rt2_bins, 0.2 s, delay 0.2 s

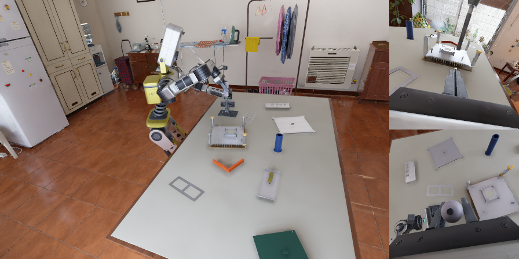R 460 -73 282, 55 -15 -82, -26 -96 0, 35. L 461 -1 78, -17 -97 -18, -99 17 4, 2. Base. Camera 296 -1560 873, -6 85 -52, 100 1 -9

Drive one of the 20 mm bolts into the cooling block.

0 128 128 128 128 128 128 221 126 117 129 126 128 128 246 128 128 128
